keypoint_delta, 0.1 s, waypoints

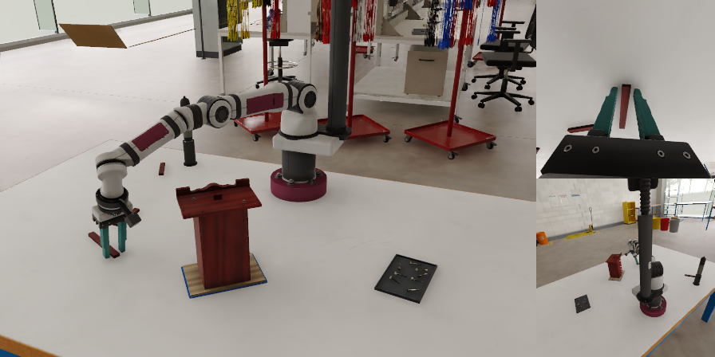R -382 633 1006, -17 97 19, -75 0 -67, 29. Camera 649, -1 41 91, 100 2 0

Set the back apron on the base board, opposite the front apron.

R501501500499501499499501499
